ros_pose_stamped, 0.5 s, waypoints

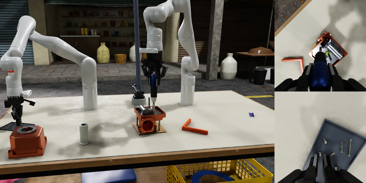R 295 -704 28, 0 0 -100, 100 3 0, 10. L 473 -5 265, 2 0 -100, -64 -77 -1, 32. Camera 1592 -265 513, -96 15 -25, 16 99 0
right_pose: {position: {x: 0.2950, y: -0.7043, z: 0.0282}, orientation: {x: 0.695, y: 0.719, z: 0.000, w: 0.001}}
right_gripper: {position: 0.0098}
left_pose: {position: {x: 0.4735, y: -0.0048, z: 0.2648}, orientation: {x: -0.941, y: 0.339, z: -0.010, w: 0.004}}
left_gripper: {position: 0.0320}

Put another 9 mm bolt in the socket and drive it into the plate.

right_pose: {position: {x: 0.2947, y: -0.7036, z: 0.0255}, orientation: {x: 0.695, y: 0.719, z: 0.001, w: 0.000}}
right_gripper: {position: 0.0100}
left_pose: {position: {x: 0.4732, y: -0.0057, z: 0.2617}, orientation: {x: -0.941, y: 0.339, z: -0.012, w: 0.001}}
left_gripper: {position: 0.0004}
